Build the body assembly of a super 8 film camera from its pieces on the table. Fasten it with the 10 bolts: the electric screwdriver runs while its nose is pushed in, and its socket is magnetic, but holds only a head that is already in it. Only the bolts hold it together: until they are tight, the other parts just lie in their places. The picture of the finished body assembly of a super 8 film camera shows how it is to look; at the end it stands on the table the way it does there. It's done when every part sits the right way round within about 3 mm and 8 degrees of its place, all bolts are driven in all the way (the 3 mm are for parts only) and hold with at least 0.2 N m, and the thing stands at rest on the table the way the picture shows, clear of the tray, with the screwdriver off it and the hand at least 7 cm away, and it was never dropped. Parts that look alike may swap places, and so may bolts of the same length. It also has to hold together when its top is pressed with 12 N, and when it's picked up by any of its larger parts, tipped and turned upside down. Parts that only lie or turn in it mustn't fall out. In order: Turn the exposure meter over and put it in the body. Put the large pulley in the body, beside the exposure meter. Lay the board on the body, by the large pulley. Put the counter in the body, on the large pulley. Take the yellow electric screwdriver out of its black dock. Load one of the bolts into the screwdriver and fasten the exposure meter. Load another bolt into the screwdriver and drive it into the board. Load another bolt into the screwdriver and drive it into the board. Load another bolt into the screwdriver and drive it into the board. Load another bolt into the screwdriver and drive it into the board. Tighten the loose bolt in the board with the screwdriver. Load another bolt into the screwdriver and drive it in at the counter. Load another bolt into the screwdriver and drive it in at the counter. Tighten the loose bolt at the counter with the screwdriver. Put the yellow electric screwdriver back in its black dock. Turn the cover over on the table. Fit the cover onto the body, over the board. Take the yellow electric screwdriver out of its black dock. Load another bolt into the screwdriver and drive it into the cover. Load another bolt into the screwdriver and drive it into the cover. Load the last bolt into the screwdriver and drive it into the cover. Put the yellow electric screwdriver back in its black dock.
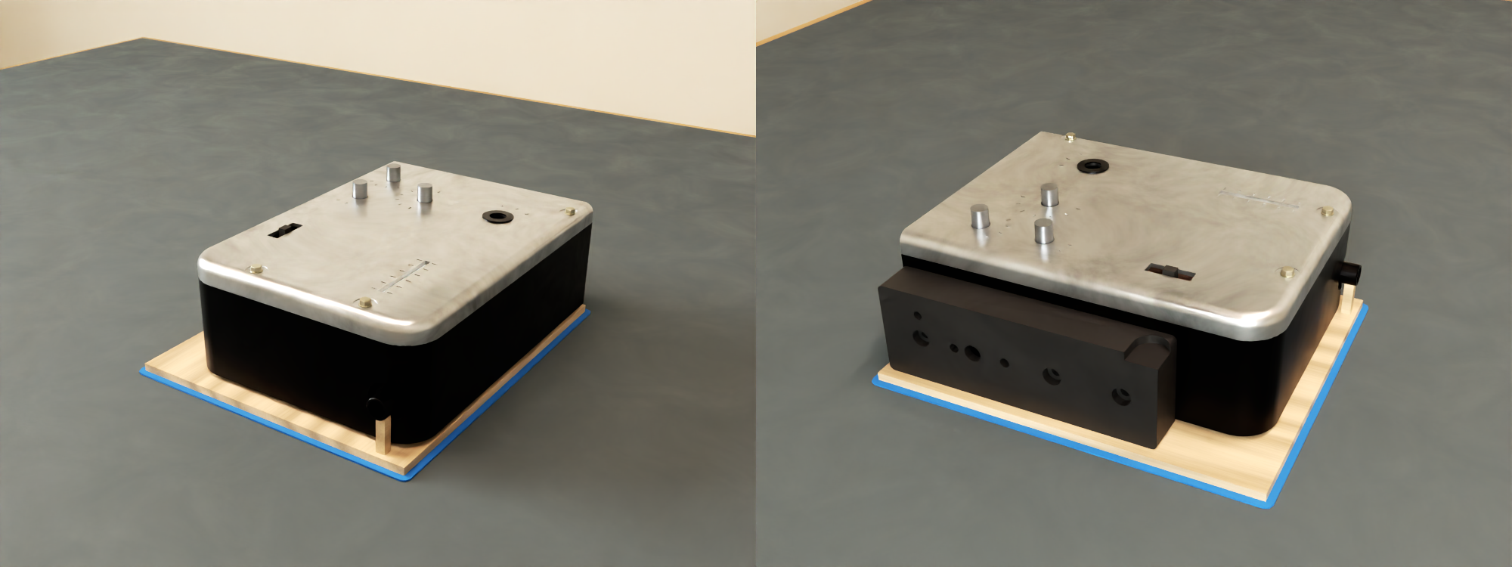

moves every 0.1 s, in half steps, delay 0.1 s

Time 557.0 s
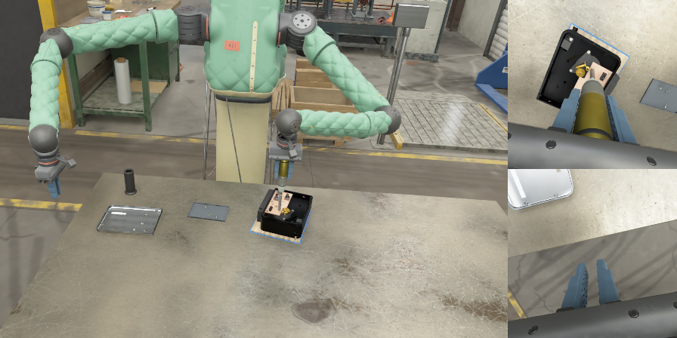C531 R343722560500600500494500400014e317624679 L537708584498600501400498505034e640675653

L506502503
L506498503
L506496503
hold
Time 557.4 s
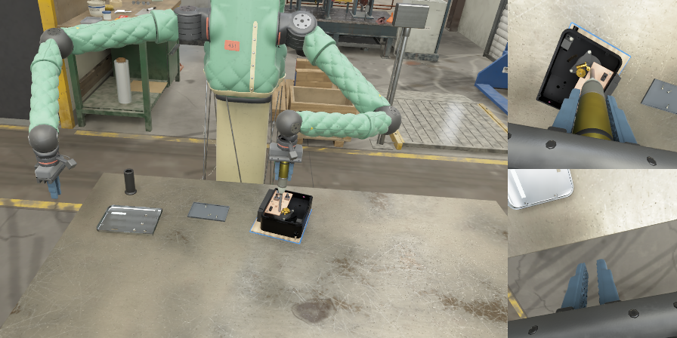C531 R343722560500600500494500400014e317624679 L537710584498600501400498505034e640676654

L506496501
hold
L506496501
hold
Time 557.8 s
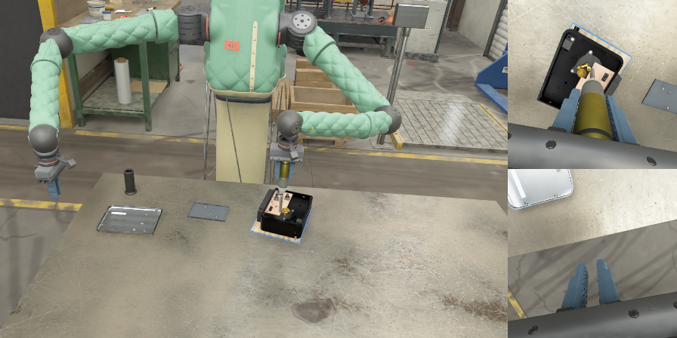C531 R343722560500600500494500400014e317624679 L538710584498600501400498505034e641676654

hold
hold
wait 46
L502494502
L499486504
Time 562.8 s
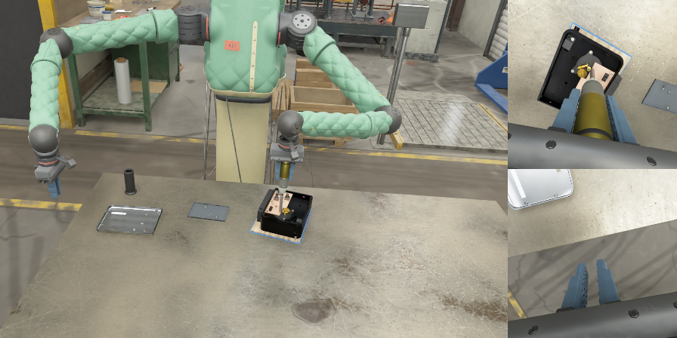C531 R343722560500600500494500400014e317624679 L538710584498600501400498505034e641676654

L495478505
L487468508
L476462512e483480469
L454460519e477464456
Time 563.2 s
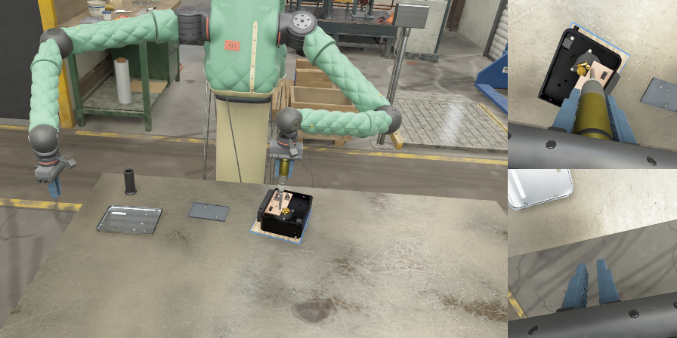C531 R343722560500600500494500400014e317624679 L537707585498600501400498505034e640675653

L433464525e466464448
L416470529e451466441
L408474529e441470438
L406476529e438468437
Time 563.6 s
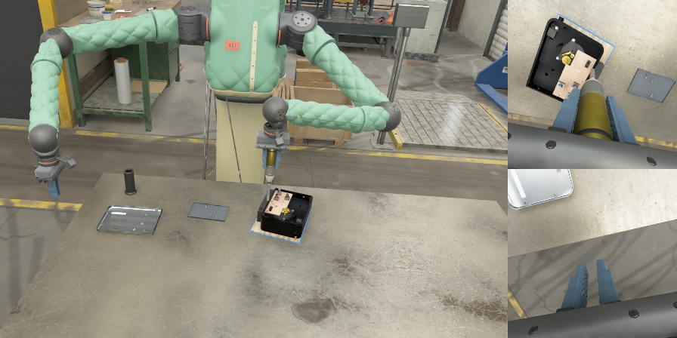C531 R343722560500600500494500400014e317624679 L523700589499600501400499505034e634667643

L402478530
L404480529e422486444
L401482532e421470440
L401482532
